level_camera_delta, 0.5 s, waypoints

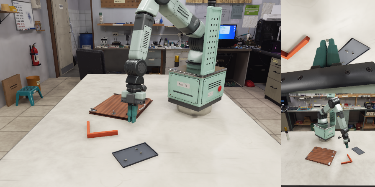R -35 410 837, -7 98 -21, 95 0 -30, 6. Camera 487, 0 33 94, 100 -1 0

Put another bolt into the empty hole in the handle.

R506500635523560485499
